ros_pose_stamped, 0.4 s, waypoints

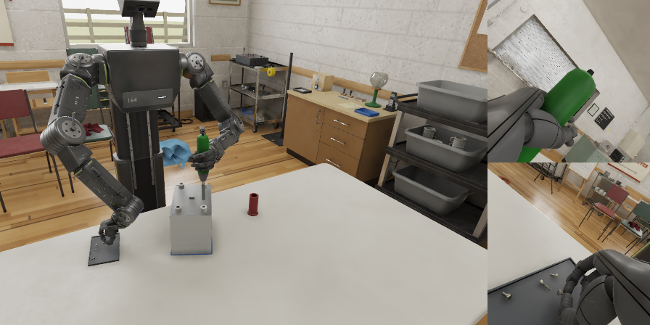R 365 -262 22, 5 -23 -97, -97 -23 0, 0, tips 15 33 89, 18 44 91, 6 38 53, -9 36 47, -18 35 43. L 541 -14 376, 24 -97 11, -94 -26 -24, 0, tips 14 -45 102, 17 -65 105, 4 -39 104, -10 -50 102, -23 -51 91. Base. Camera 1340 -369 791, -74 51 -44, 54 84 5
right_pose: {position: {x: 0.3650, y: -0.2617, z: 0.0216}, orientation: {x: 0.778, y: -0.617, z: 0.092, w: 0.076}}
right_gripper: {position: 0.0000}
right_thumb: {thumb_x: 0.0154, thumb_y: 0.0327, thumb_z: 0.0895}
right_index: {index_x: 0.0176, index_y: 0.0436, index_z: 0.0907}
right_middle: {middle_x: 0.0057, middle_y: 0.0376, middle_z: 0.0528}
right_ring: {ring_x: -0.0089, ring_y: 0.0358, ring_z: 0.0470}
right_little: {little_x: -0.0185, little_y: 0.0354, little_z: 0.0427}
left_pose: {position: {x: 0.5414, y: -0.0141, z: 0.3764}, orientation: {x: 0.471, y: -0.472, z: 0.638, w: 0.384}}
left_gripper: {position: 0.0000}
left_thumb: {thumb_x: 0.0137, thumb_y: -0.0448, thumb_z: 0.1019}
left_index: {index_x: 0.0172, index_y: -0.0648, index_z: 0.1048}
left_middle: {middle_x: 0.0037, middle_y: -0.0386, middle_z: 0.1045}
left_ring: {ring_x: -0.0103, ring_y: -0.0497, ring_z: 0.1024}
left_little: {little_x: -0.0233, little_y: -0.0515, little_z: 0.0914}
base: {forward: 0.0000, left: 0.0000, turn_left: 0.000}

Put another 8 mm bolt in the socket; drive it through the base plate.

right_pose: {position: {x: 0.3728, y: -0.2582, z: 0.0467}, orientation: {x: 0.849, y: -0.482, z: 0.213, w: -0.018}}
right_thumb: {thumb_x: 0.0159, thumb_y: 0.0369, thumb_z: 0.0874}
right_index: {index_x: 0.0170, index_y: 0.0396, index_z: 0.0885}
right_middle: {middle_x: 0.0058, middle_y: 0.0375, middle_z: 0.0532}
right_ring: {ring_x: -0.0091, ring_y: 0.0360, ring_z: 0.0466}
right_little: {little_x: -0.0181, little_y: 0.0354, little_z: 0.0428}
left_pose: {position: {x: 0.5415, y: -0.0137, z: 0.3763}, orientation: {x: 0.472, y: -0.474, z: 0.637, w: 0.383}}
left_thumb: {thumb_x: 0.0127, thumb_y: -0.0707, thumb_z: 0.0870}
left_index: {index_x: 0.0174, index_y: -0.0573, index_z: 0.1046}
left_middle: {middle_x: 0.0043, middle_y: -0.0268, middle_z: 0.0988}
left_ring: {ring_x: -0.0103, ring_y: -0.0496, ring_z: 0.1024}
left_little: {little_x: -0.0227, little_y: -0.0506, little_z: 0.0911}
base: {forward: 0.0000, left: -0.0001, turn_left: 0.000}
